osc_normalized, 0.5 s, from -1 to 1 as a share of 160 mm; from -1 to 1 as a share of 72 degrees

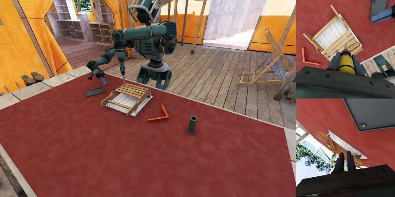R 505 -104 87, 13 82 -56, -63 -37 -69, 10. L 476 88 249, 1 -2 -100, -70 -71 1, 34. Base. Camera 1087 734 598, -67 -48 -57, -57 82 -2

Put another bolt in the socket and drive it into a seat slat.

[0.066, -0.106, -0.080, -0.336, -0.393, 0.267, 0.82, -0.066, 0.688, -0.026, 0.004, -0.004, -0.007, 1.00, 0.000, 0.000, 0.000]
